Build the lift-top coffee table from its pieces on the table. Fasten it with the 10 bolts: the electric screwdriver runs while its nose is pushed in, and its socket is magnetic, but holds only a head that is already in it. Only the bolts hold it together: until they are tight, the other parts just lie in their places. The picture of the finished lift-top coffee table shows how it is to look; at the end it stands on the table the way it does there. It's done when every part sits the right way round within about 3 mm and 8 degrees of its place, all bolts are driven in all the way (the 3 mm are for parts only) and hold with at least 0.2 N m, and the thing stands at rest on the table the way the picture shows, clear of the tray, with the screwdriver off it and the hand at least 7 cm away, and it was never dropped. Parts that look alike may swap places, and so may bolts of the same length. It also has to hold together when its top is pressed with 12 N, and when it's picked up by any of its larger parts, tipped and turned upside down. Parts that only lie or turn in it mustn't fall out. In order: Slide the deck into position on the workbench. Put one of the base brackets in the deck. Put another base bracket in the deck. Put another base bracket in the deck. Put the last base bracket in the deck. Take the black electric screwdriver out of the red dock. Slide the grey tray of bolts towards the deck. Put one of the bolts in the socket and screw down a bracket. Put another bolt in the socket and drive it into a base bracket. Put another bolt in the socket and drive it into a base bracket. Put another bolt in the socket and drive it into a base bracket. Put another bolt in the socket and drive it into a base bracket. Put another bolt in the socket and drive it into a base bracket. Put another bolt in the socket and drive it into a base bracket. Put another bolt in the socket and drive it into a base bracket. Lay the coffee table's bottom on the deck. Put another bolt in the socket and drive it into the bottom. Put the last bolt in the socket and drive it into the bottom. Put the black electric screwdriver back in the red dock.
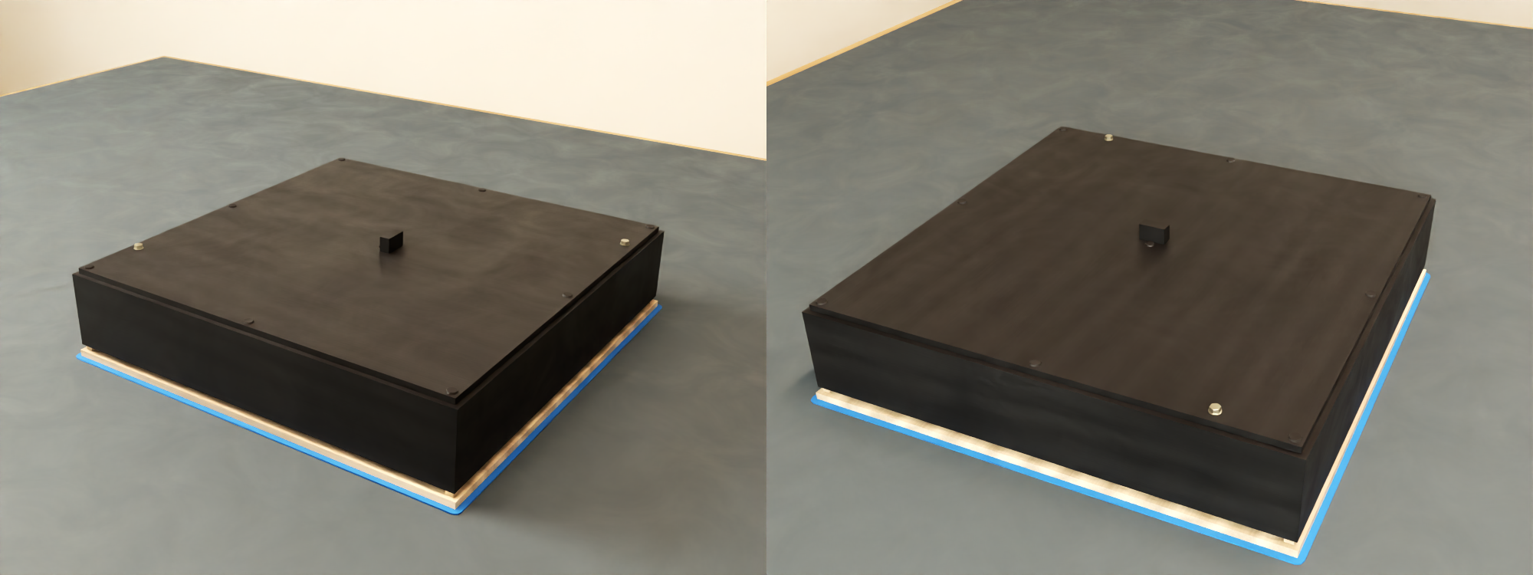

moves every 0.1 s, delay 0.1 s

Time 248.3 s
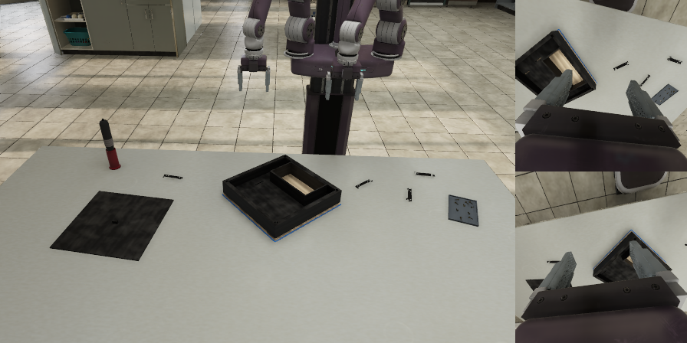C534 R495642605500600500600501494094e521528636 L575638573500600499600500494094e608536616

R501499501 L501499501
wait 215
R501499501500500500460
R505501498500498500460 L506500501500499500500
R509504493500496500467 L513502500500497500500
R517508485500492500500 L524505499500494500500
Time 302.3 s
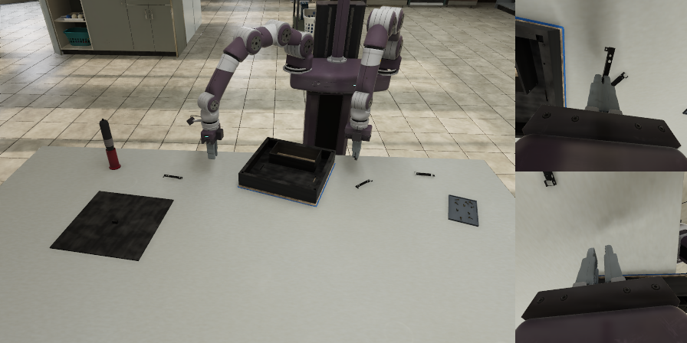C534 R454699572500600499524501597016e490595609 L596697570505600497592494462002e608577598

hold
L501499501
hold
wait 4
B501498500
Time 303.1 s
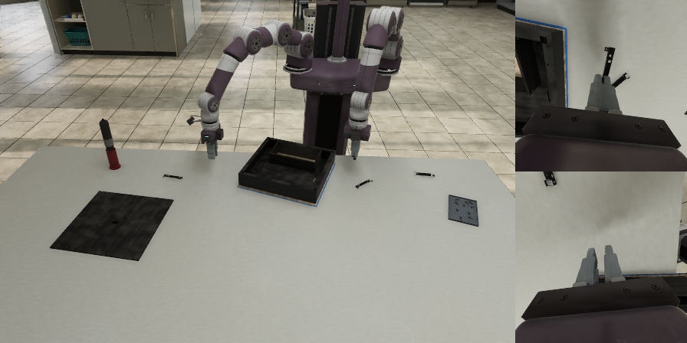C534 R454699572500600499524501597016e490595609 L596697570504600497592495461002e607577599

B503490500
B508476500
B513462500
B516451500
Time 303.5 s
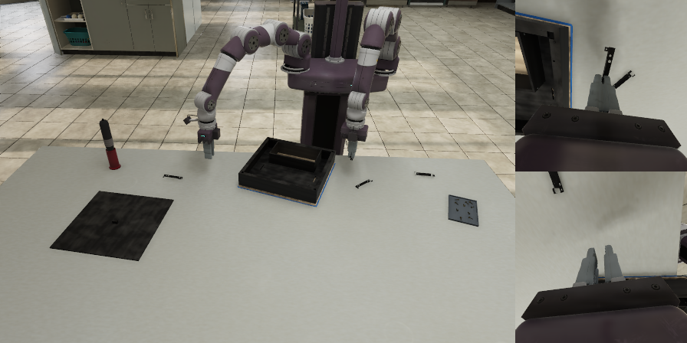C534 R449698571499600499524501597016e486595607 L590697568503600497592495461002e603577598

B518445500
B518445500
L502498502499500500500 B516450500
B513460500
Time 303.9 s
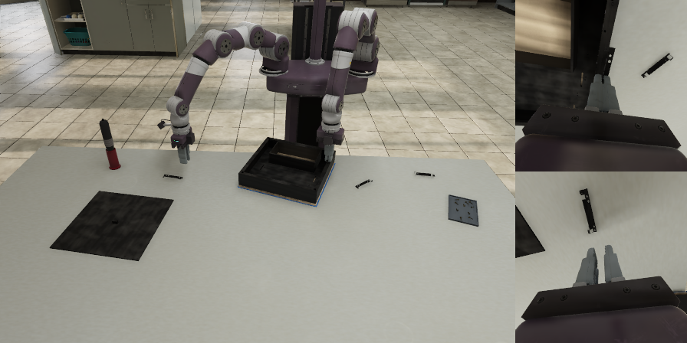C534 R422700564500600499524501597016e459595601 L563697561505600496592494461002e576577591

R504496502500499501500 B509474500
hold
hold
hold
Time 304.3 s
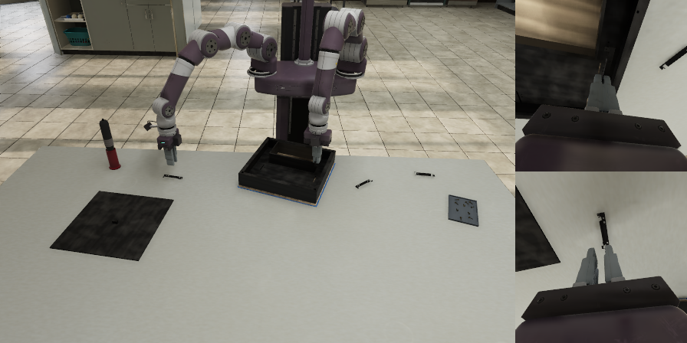C534 R415700562500600500523500597016e452594599 L557697560505600496592494461002e569577589

hold
hold
hold
hold
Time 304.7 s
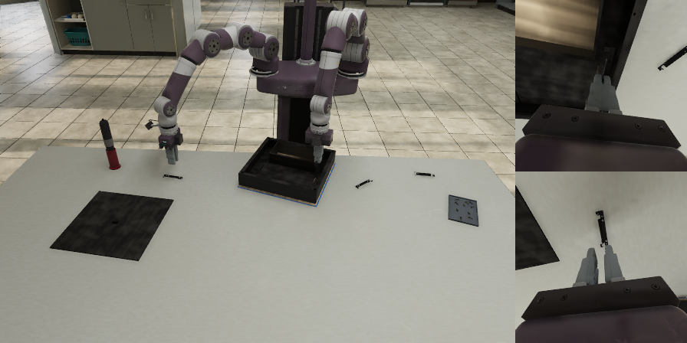C534 R416699562499600500523501597016e452595599 L557697560504600496592494461002e569577589

hold
R502498501
hold
hold
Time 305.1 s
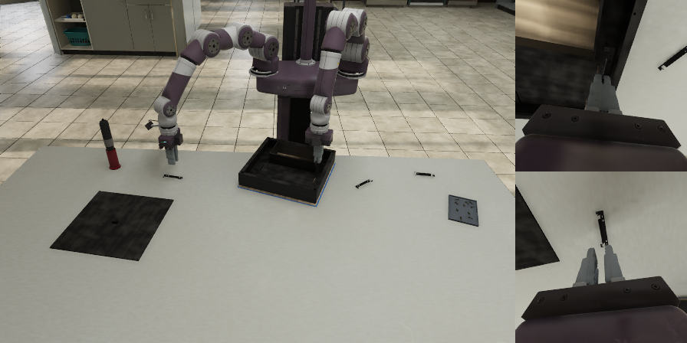C534 R416699562499600500523501597016e452595599 L558697560504600496592495461002e569577589

hold
hold
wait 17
L501501501
L501504501
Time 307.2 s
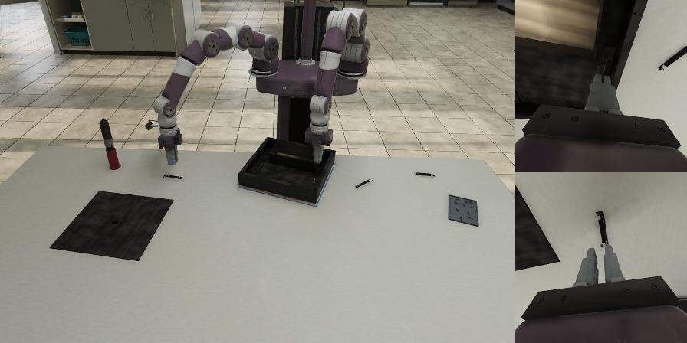C534 R416699562499600500523501597016e452595599 L557697560504600496592494461002e569577589

L502510501
L503517502
L503522502
L502522502
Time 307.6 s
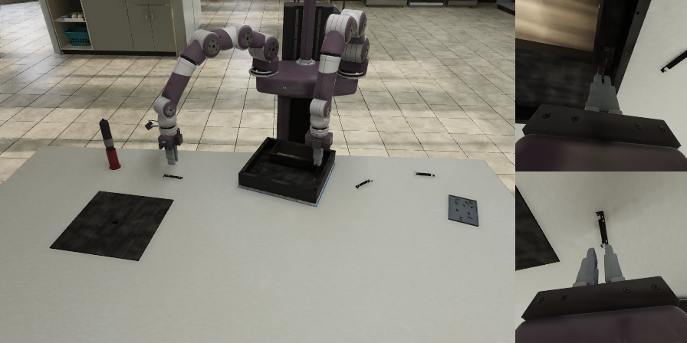C534 R416699562499600500523501597016e452595599 L558703560505600496592494461002e568583587

L502520501
L502516502
L501512501
L501508501
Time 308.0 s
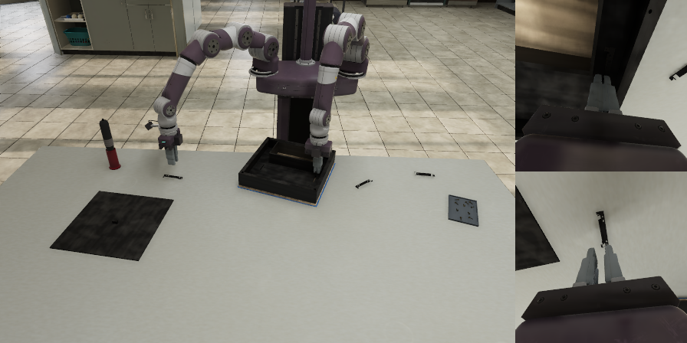C534 R416700562499600500523501597016e452595599 L558710560505600496592494461002e568588585

L501505501
hold
hold
hold
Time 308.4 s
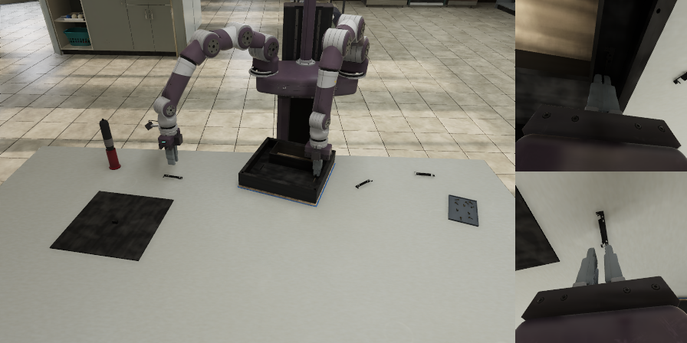C534 R416699562499600500523501597016e452595599 L558713560504600496592494461002e567590585

hold
hold
L501499500
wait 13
L501500502
L500501503
L500501504
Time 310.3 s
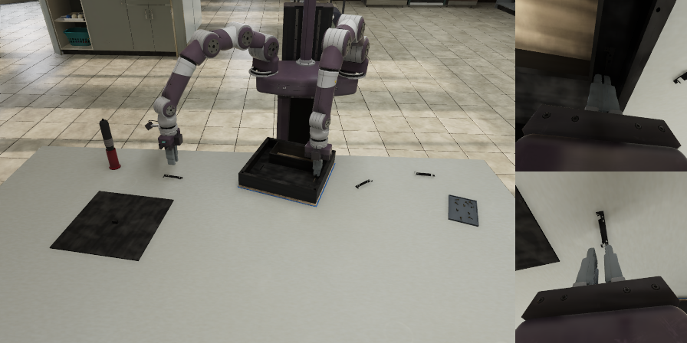C534 R416699562499600500523501597016e452595599 L558713560504600496592494461002e567590584

L500501503
L501501502
hold
L502501500
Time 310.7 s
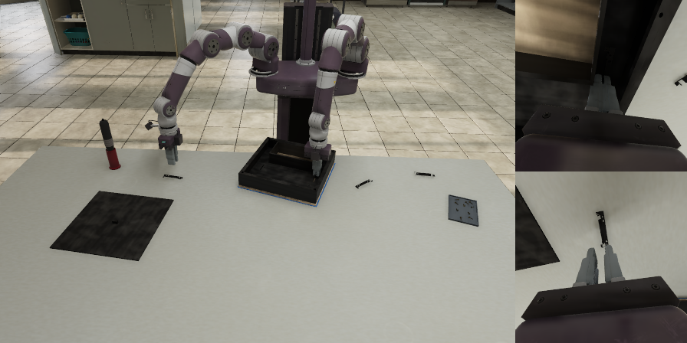C534 R416699562499600500523501597016e452595599 L558714561504600496592494461002e567591585

L502501501
hold
L500500502
hold
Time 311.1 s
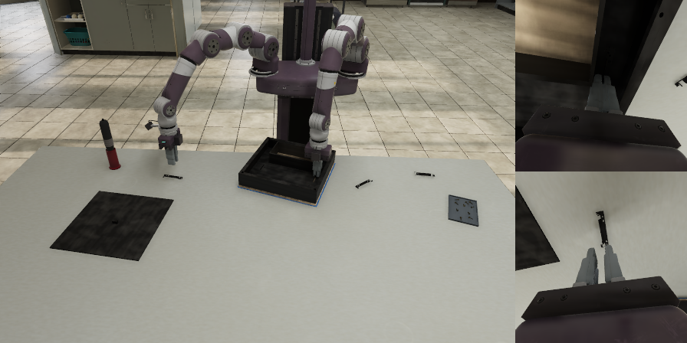C534 R416699562499600500523501597016e452595599 L558714561504600496592494461002e567591585

L500501501
L500501500
hold
hold
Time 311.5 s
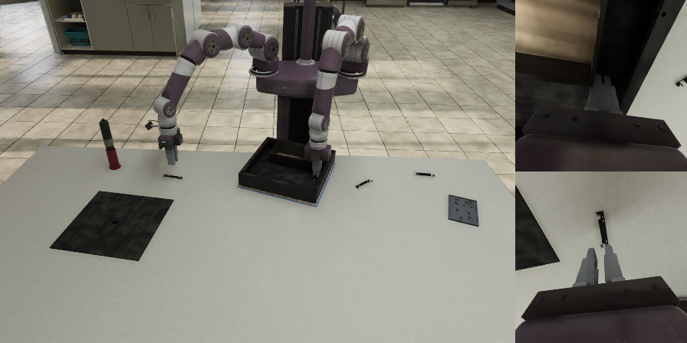C534 R416699562499600500523501597016e452595599 L558715561505600496592494461002e567592584

L501500500
L502500500
hold
L502500501
L501500502
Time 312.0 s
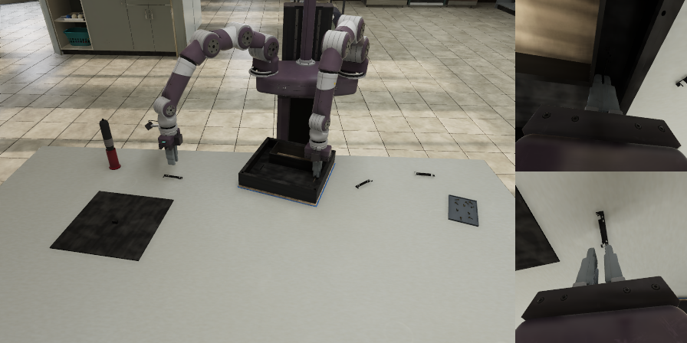C534 R416700562499600500523501597016e452595599 L558715561504600496592495461002e567592584

hold
hold
L501501501
hold
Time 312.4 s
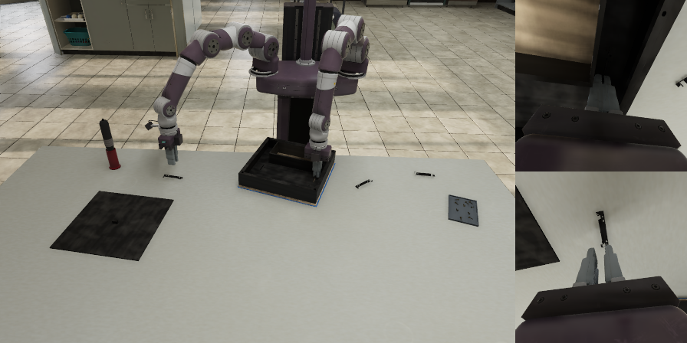C534 R416700562499600500523501597016e452595599 L558715561504600496592494461002e567592584

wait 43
L501500501
hold
L501500501500501500514
L501500501500501500505
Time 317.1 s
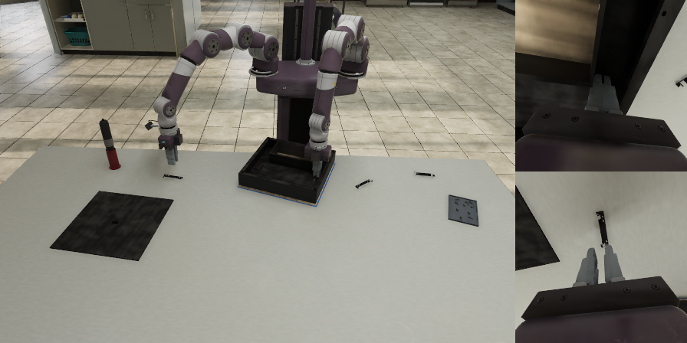C534 R416700562499600500523501597016e452595599 L558715561504600496592494461002e567592584

L500499501500500500496
L500499500500500500503
hold
L501499501500500500505
